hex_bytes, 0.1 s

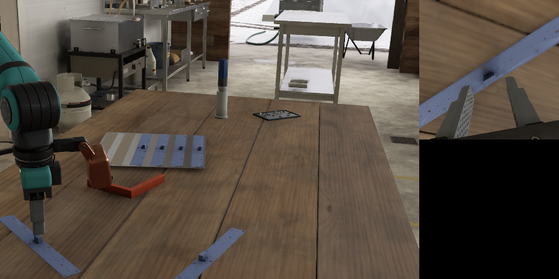R -304 457 964, -2 100 7, -36 -7 93, 40. Base. Camera 502, 1 29 96, 100 -3 0

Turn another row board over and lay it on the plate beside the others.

7FB810800821805730A29800800800
